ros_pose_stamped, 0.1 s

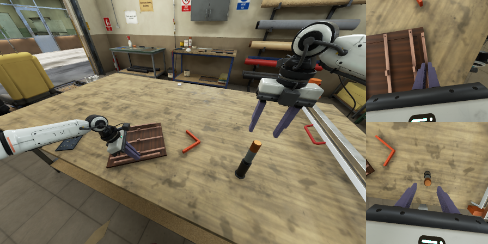R 514 -194 1054, 0 0 -100, -17 -98 0, 65. L 485 327 803, 15 -33 -93, -90 -44 1, 8. Base. Camera 154 17 1338, 77 15 -62, 20 -98 0
right_pose: {position: {x: 0.5136, y: -0.1945, z: 1.0541}, orientation: {x: -0.996, y: 0.088, z: -0.001, w: 0.001}}
right_gripper: {position: 0.0653}
left_pose: {position: {x: 0.4848, y: 0.3270, z: 0.8033}, orientation: {x: 0.834, y: -0.520, z: 0.155, w: 0.100}}
left_gripper: {position: 0.0082}
base: {forward: 0.0000, left: 0.0000, turn_left: 0.000}

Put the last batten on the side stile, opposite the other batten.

right_pose: {position: {x: 0.5136, y: -0.1945, z: 1.0540}, orientation: {x: -0.996, y: 0.088, z: -0.001, w: 0.001}}
right_gripper: {position: 0.0623}
left_pose: {position: {x: 0.4847, y: 0.3269, z: 0.8032}, orientation: {x: 0.834, y: -0.520, z: 0.155, w: 0.100}}
left_gripper: {position: 0.0000}
base: {forward: 0.0001, left: 0.0000, turn_left: 0.000}
